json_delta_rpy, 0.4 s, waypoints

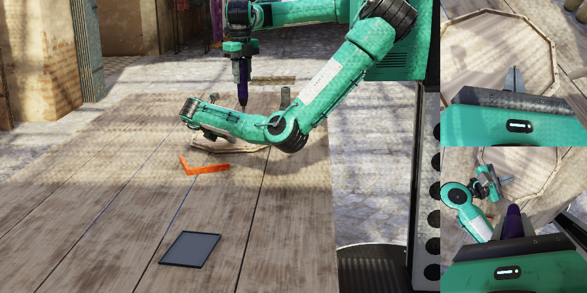R 492 35 245, -1 -1 -100, -71 -70 1, 34. L 543 -22 23, -49 -60 -64, -77 64 0, 2. Base. Camera 268 1773 589, 17 -94 -31, -99 -16 -5

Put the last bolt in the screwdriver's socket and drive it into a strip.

{"right": {"position": {"x": 42.9, "y": -49.9, "z": 32.3}, "grip": 0.21}, "left": {"position": {"x": 1.2, "y": 2.4, "z": 20.4}, "rotation": {"roll": -5.0, "pitch": 4.3, "yaw": -0.1}, "grip": 0.00}}
